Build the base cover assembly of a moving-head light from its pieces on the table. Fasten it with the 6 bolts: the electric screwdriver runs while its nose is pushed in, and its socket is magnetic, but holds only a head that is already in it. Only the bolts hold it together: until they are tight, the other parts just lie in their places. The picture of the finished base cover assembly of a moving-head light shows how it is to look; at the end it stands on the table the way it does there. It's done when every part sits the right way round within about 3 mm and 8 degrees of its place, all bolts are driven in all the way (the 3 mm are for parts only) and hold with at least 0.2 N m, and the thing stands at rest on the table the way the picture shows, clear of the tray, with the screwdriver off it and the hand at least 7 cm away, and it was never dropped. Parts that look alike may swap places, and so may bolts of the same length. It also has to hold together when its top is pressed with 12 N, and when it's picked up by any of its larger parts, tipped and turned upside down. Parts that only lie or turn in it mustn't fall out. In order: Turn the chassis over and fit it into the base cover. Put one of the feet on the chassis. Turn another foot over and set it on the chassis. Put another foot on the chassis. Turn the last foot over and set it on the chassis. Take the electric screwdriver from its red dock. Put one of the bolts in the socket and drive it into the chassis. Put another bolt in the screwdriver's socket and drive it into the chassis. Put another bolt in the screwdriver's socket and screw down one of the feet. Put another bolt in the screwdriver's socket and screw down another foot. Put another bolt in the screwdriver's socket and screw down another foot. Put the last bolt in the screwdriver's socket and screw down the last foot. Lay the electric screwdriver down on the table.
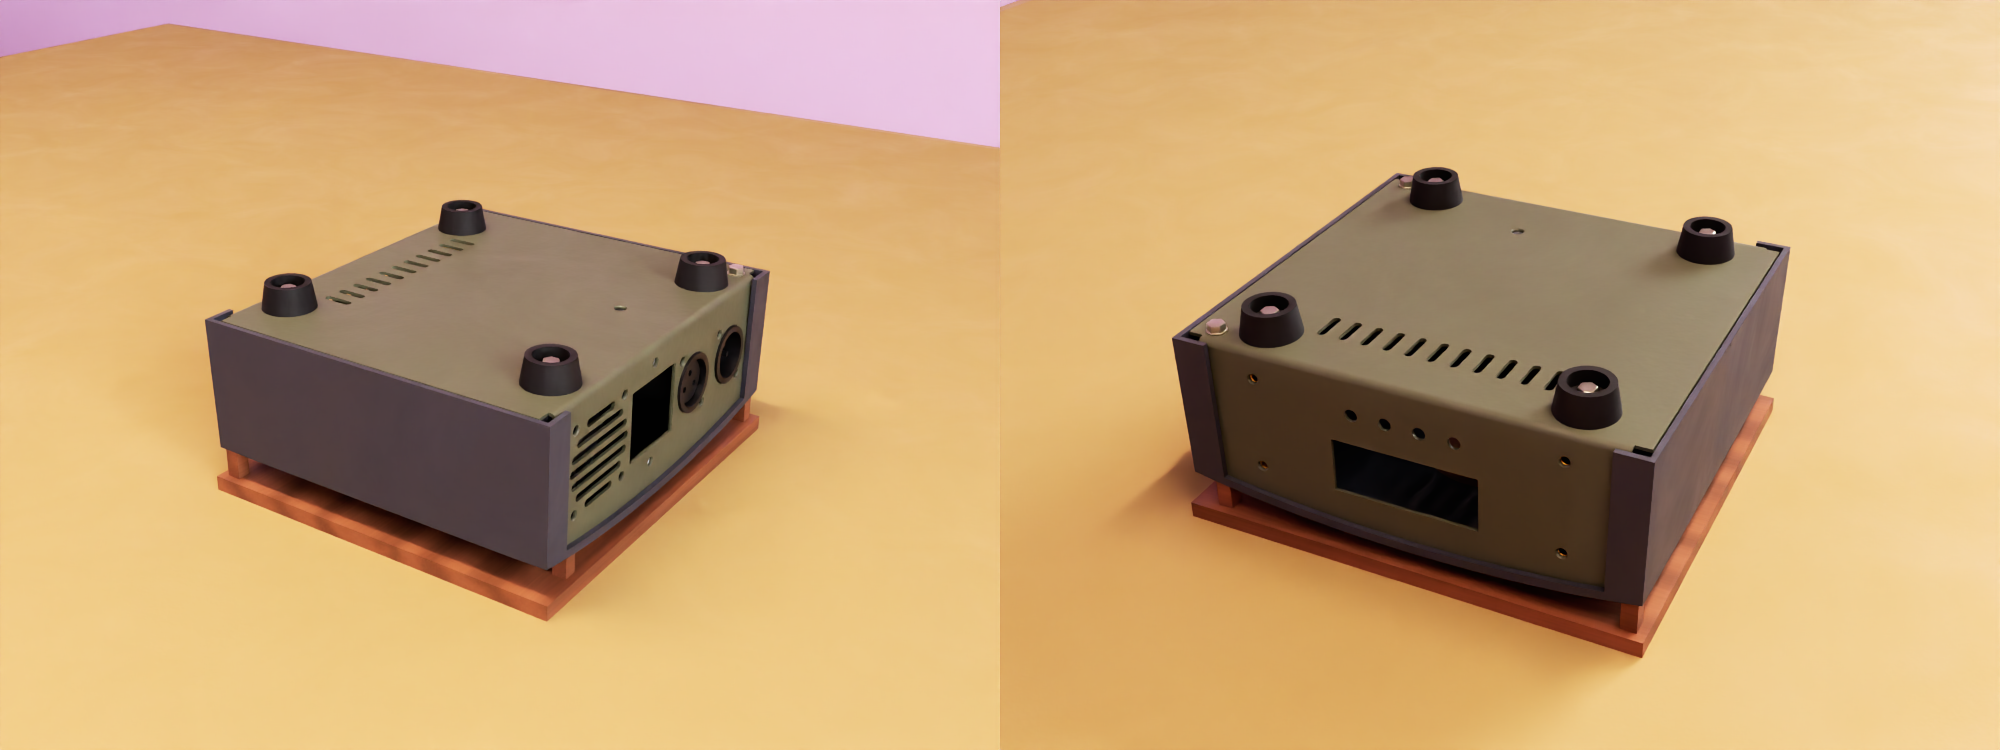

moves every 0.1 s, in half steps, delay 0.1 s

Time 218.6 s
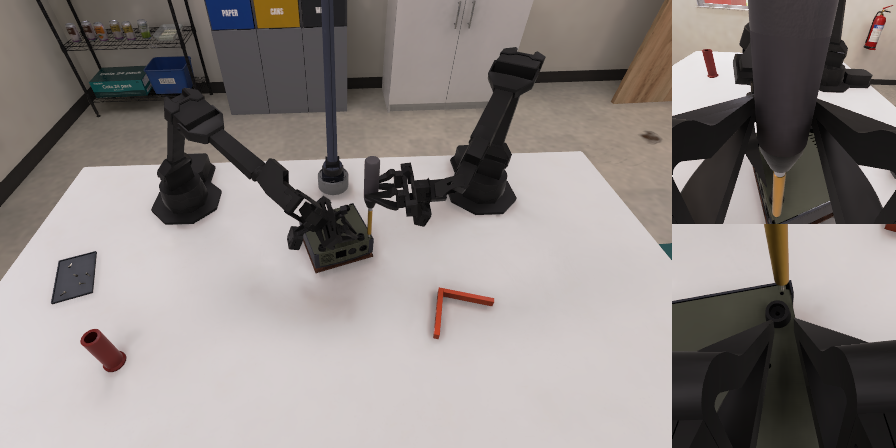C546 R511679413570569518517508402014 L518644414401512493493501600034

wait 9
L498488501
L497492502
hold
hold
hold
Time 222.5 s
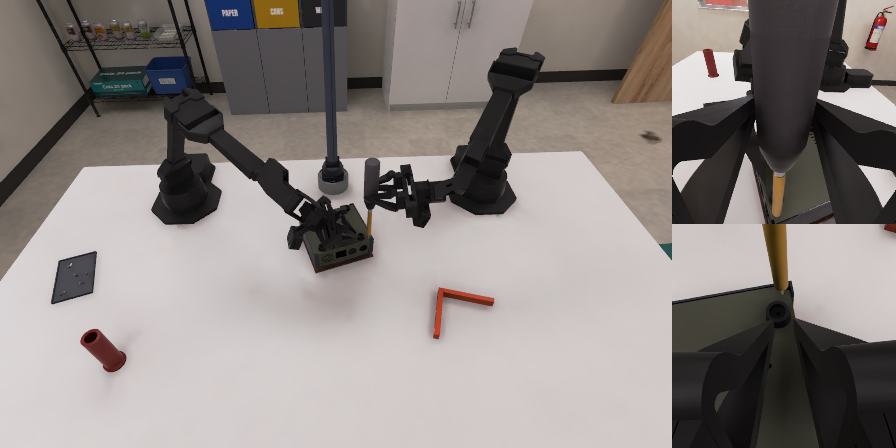C546 R511678413570569518517508402014 L518645414401511492492501600034

hold
hold
hold
hold
hold
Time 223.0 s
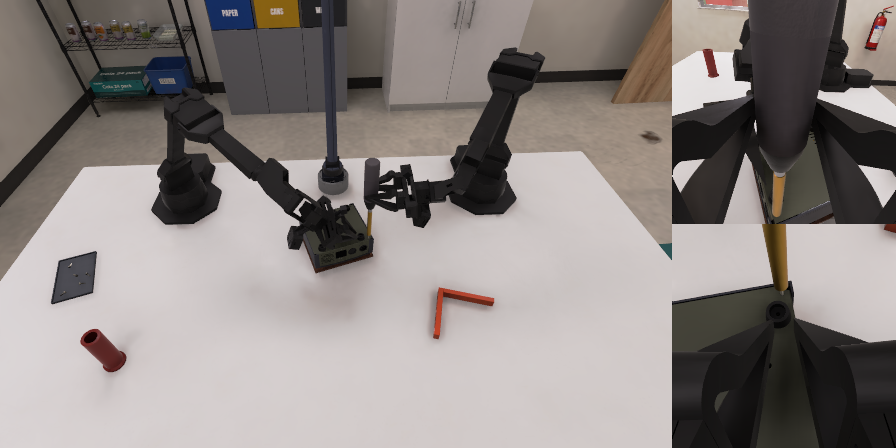C546 R511678413570569518517508402014 L518646414401511492492501600034

L501490502
hold
L503492501
hold
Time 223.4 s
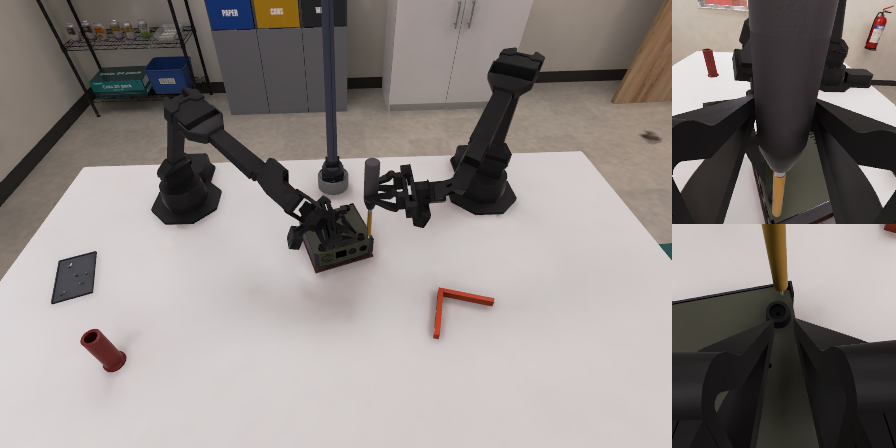C546 R511678413570569518517508402014 L518646414401511492492501600034

R503450498495502491500
L502490499
hold
hold
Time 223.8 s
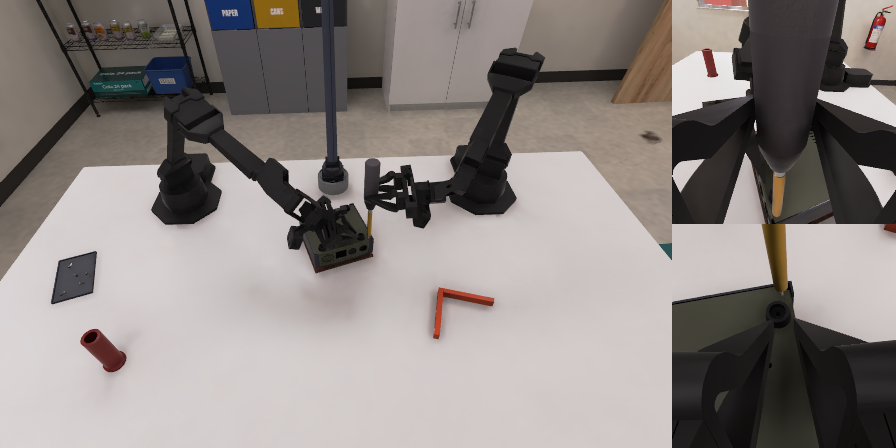C546 R511678413570569518517508402014 L519646414401511493493501600034

L502488499
hold
hold
hold
hold
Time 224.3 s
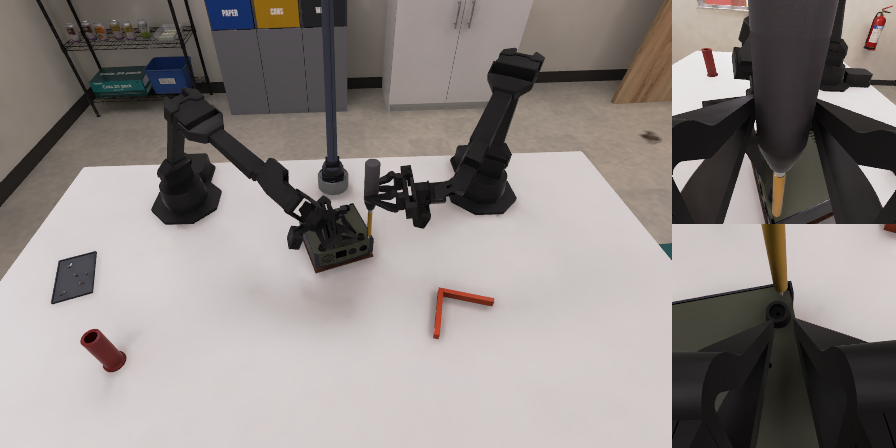C546 R511678413571569518517508402014 L519646414401511493493501600034

hold
hold
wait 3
L500490500
L498496501
